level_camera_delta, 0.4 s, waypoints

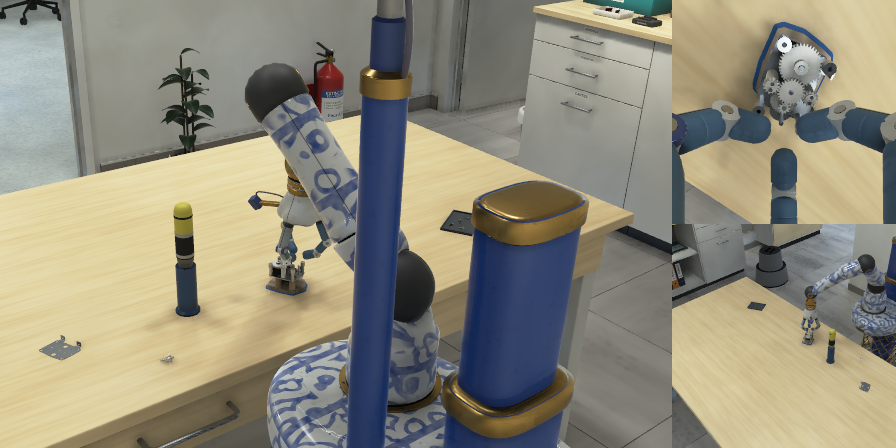R -54 811 1529, -6 100 3, 53 0 85, 20, tips 0 -18 132, 16 9 133, -16 9 133. Base. Camera 884, 1 43 90, 100 -3 0

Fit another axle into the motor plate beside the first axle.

R499498501496561499505t500497500i502502500m497501500
